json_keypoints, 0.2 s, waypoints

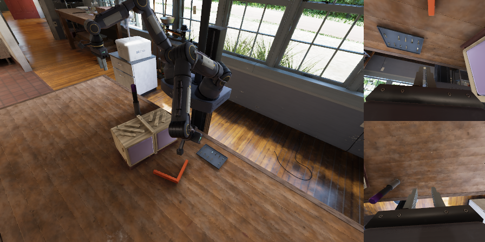R 453 -400 291, 0 0 -100, 0 -100 0, 36. L 395 307 117, -67 -3 -75, 13 -99 -7, 6. Base. Camera 900 605 725, -59 -47 -65, -65 76 5
{"right": {"points": [452.8, -400.2, 411.2, 452.4, -371.8, 291.3, 452.6, -427.8, 291.1]}, "left": {"points": [474.9, 310.6, 206.3, 396.7, 294.3, 115.8, 393.5, 320.2, 117.7]}, "base": [0.0, 0.0, 0.000]}

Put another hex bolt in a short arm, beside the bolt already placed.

{"right": {"points": [452.7, -400.3, 411.1, 452.4, -371.9, 291.2, 452.5, -427.9, 291.0]}, "left": {"points": [487.9, 283.0, 255.5, 422.1, 272.0, 155.3, 418.9, 291.7, 157.2]}, "base": [0.0, -0.2, 0.000]}
